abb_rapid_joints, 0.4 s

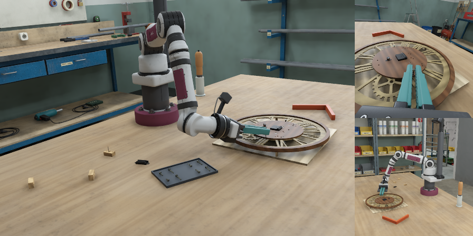R joints 32 70 88 50 93 -4, 462 -15 52, 41 87 -28, 91 -43 0, 6. Camera 939 -892 428, -65 69 -31, 74 67 -6
MoveAbsJ [32.0,69.6,87.6,49.5,93.0,-4.5], vmax, fine, tool0;
g_MoveTo 6.0;

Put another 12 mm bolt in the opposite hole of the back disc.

MoveAbsJ [32.0,70.6,86.9,49.6,92.9,-4.8], vmax, fine, tool0;
g_MoveTo 0.0;
